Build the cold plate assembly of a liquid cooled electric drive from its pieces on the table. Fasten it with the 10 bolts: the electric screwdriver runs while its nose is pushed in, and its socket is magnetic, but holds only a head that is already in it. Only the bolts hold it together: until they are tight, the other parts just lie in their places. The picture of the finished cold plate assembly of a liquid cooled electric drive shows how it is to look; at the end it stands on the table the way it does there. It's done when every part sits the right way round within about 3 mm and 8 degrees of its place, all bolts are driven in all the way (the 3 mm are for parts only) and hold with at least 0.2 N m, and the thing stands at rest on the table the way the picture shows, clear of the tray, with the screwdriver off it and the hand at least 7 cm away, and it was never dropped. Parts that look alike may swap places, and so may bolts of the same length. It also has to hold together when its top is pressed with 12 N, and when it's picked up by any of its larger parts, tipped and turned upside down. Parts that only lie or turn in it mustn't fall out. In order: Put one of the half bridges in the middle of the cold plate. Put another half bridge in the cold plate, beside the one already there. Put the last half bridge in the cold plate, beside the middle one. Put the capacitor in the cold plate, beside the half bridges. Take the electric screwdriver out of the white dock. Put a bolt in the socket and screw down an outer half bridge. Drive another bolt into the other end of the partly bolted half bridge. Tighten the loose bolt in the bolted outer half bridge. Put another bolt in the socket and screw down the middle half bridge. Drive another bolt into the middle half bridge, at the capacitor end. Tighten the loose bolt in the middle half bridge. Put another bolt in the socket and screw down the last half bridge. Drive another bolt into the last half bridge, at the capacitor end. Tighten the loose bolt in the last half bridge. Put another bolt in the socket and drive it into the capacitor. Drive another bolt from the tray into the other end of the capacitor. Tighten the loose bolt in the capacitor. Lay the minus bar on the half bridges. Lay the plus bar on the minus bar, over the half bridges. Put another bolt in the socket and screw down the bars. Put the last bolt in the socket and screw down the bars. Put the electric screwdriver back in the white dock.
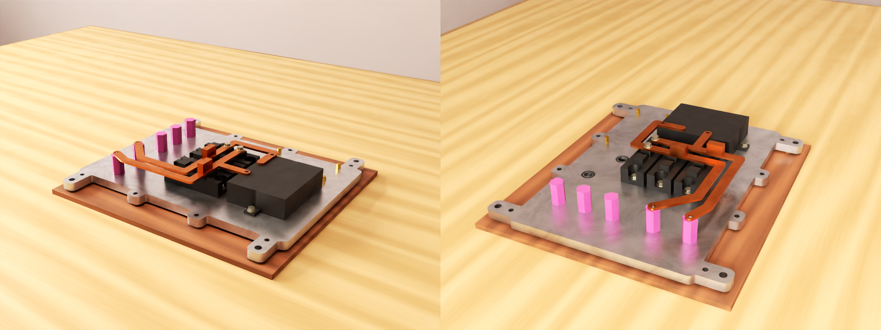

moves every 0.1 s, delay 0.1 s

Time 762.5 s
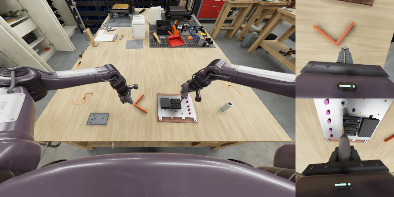C555 R566639359495593536401499487036e616547281 L472655347524597500500500400003e406556300 E500555

hold
R501503499
hold
hold
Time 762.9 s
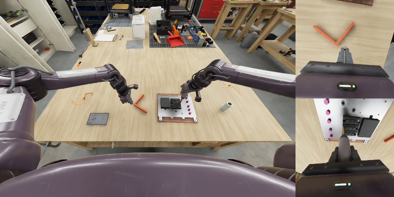C555 R566639359494593536401499487036e616547281 L472655347524597500500500400003e406556300 E500555

hold
hold
R501504499
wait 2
R500503499
hold
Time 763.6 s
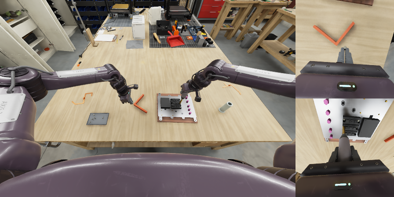C555 R566639359495593536401499487036e616548282 L472655347524597500500500400003e406556300 E500555

R501504499
hold
R501503498
hold
hold
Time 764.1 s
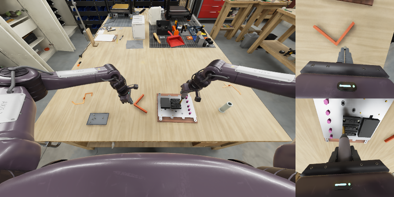C555 R566639359495593536401500487036e616548281 L472655347524597500500500400003e406556300 E500555

R501504499
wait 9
R501503499
R501502499
R501501499
R501497498
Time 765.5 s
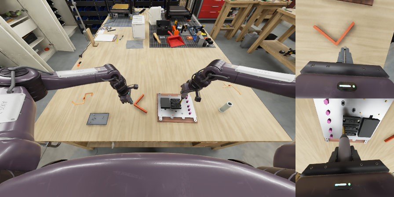C555 R566639359495593536401499487036e616548281 L472655347524597500500500400003e406556300 E500555

R501490498
R500482498
R498472498
R492470497501499502500e500489499
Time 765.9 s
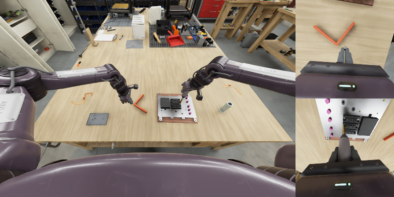C555 R566632358495593536401500487036e616545279 L472655347523597500500500400003e405556299 E500555

R483472496501497506500
R467479494502494511500
R452487491503492517500
R444491491503491520500e502508497
